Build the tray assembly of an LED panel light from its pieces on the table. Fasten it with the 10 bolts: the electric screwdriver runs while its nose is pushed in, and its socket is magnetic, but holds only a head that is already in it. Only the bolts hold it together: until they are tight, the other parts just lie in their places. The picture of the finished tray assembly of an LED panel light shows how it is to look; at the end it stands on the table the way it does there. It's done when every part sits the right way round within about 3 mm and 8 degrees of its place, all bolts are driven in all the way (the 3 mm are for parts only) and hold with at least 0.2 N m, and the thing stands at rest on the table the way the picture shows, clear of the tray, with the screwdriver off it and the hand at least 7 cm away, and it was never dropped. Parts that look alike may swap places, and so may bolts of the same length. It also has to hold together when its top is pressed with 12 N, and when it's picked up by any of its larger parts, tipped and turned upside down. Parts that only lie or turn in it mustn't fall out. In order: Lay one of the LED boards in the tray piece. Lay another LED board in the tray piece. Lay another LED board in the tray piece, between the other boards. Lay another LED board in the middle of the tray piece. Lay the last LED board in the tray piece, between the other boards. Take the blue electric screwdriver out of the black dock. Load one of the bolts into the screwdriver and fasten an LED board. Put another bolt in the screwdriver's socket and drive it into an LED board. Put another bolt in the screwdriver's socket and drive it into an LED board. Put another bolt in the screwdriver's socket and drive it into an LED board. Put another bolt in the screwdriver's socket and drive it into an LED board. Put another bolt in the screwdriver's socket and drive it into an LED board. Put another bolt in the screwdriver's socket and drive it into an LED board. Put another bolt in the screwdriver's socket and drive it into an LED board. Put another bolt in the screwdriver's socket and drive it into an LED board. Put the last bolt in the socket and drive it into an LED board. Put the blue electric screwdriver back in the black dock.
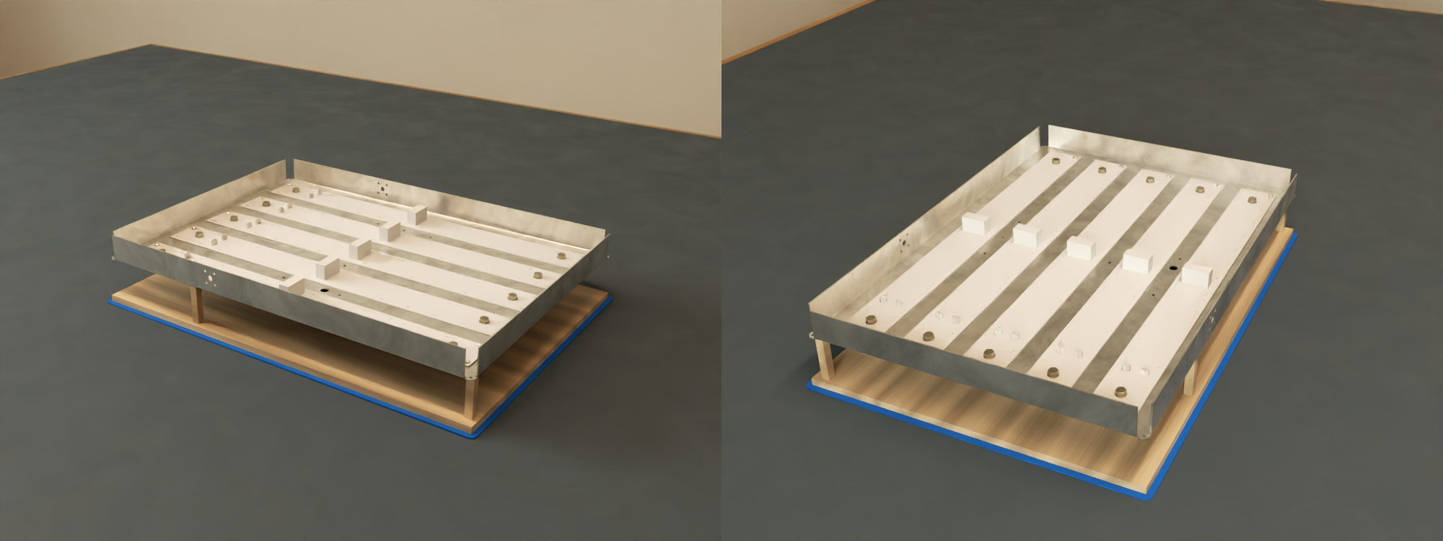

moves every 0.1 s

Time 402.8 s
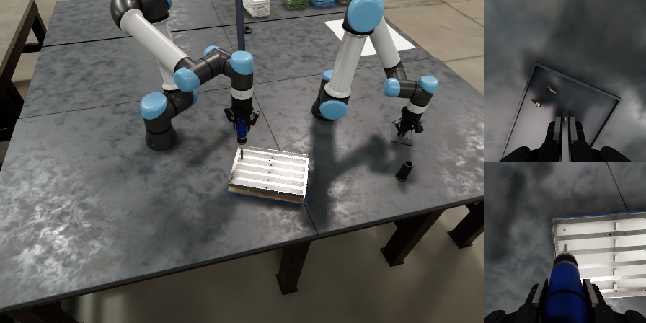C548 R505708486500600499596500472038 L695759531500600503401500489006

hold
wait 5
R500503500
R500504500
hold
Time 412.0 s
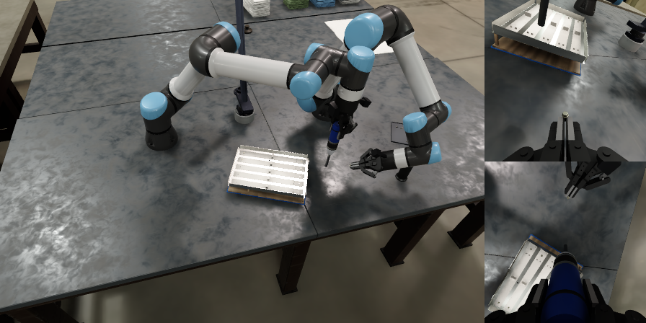C548 R590689459498600500534500406038 L617745467417550524512473596002

R534501489500511499500 L465505470485509520500
R524506492500508500500 L471505474487506517500
R516510494500504500500 L476504479490504514500
R508510497 L483503485493503510500
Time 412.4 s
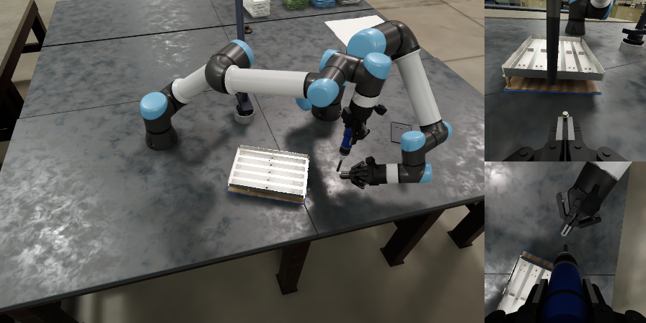C548 R600692456497600500525500403038 L606747457410535526525494597002

R503508499500501499500 L487502489494502507500
R501505500 L493502493496501505500
R500502499 L496502495498501503500
R500500500 L498501498499500502500
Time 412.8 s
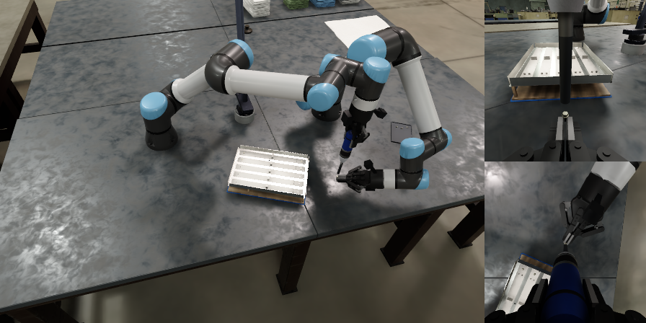C548 R600695455498600500524500403038 L603747454408530526527500596002

R500499500
hold
hold
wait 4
R499501500
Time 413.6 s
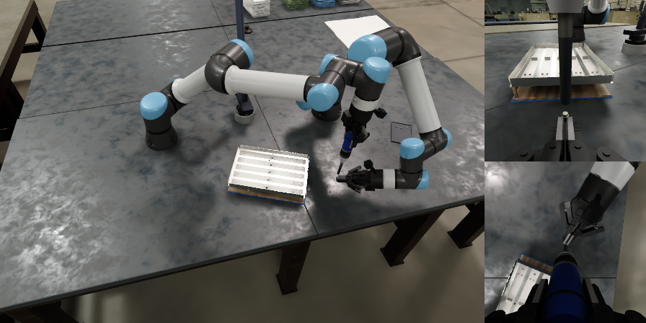C548 R600695455498600500524500403038 L603747454408530525527500596002

R499505500
R499507500
R500506500
R500504500
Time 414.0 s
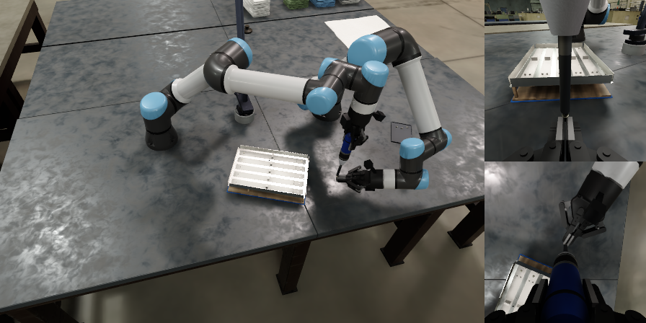C548 R600699455498600500524500403038 L603747454408530525527500596002

R500504500
hold
hold
L500499500
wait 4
R500500500500498500500
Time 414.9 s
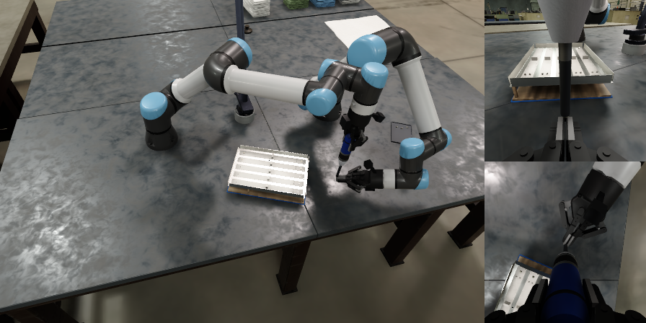C548 R600699455498600500524500403038 L603747454408530525527500596002

R500500500500493500500
R499500500500487500500
R499499500499479500500
R500499500499473500500
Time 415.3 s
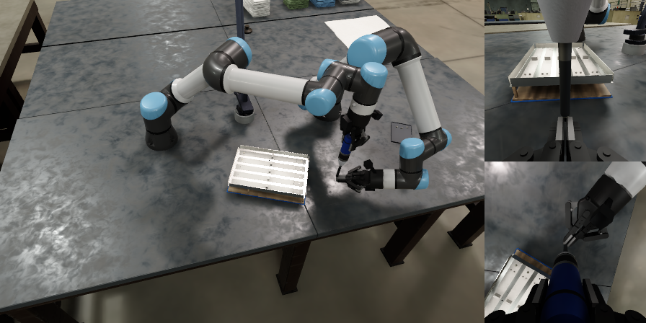C548 R600699455498600500538500407038 L603747454408530525527500596002

R500500500500470500500
R500500500500470500500
R500500500500471500500
R500500500500471500500
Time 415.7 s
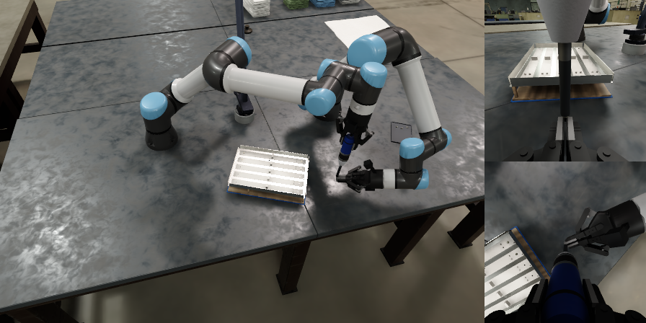C548 R600699455499600499578501437038 L603747454408530525527500596002

R499500500500470500500
R500500500500475500500
R500501500500487500500
R500501500500498500500
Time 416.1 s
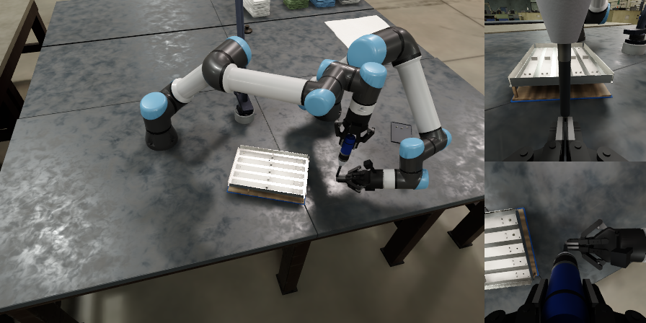C548 R600700455499600499594501467038 L603747454408530525527500596002

R500500500500506499500
R500500500500508500500
hold
hold
